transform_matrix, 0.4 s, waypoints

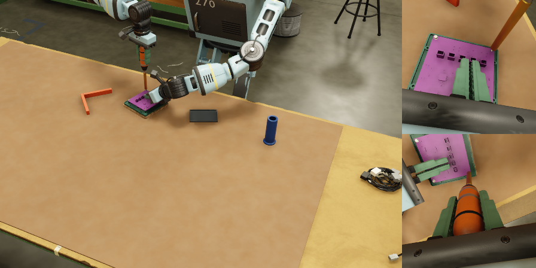R 425 -183 183, -1 -1 -100, -31 -95 1, 31. L 477 -144 47, -25 -79 -56, -95 30 1, 3. Base. Camera 1856 671 1161, -71 -30 -64, -40 92 2
right matrix: 0.951 -0.309 -0.005 0.425 -0.309 -0.951 -0.005 -0.183 -0.003 0.006 -1.000 0.183; gripper: 0.031
left matrix: -0.164 -0.953 -0.254 0.477 -0.534 0.302 -0.790 -0.144 0.830 0.006 -0.558 0.047; gripper: 0.003
base: 0.000 0.000 0.000

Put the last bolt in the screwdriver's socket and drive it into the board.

right matrix: 0.951 -0.310 -0.002 0.424 -0.310 -0.951 -0.003 -0.186 -0.001 0.003 -1.000 0.184; gripper: 0.000
left matrix: -0.165 -0.954 -0.252 0.476 -0.534 0.301 -0.790 -0.144 0.829 0.004 -0.559 0.048; gripper: 0.007
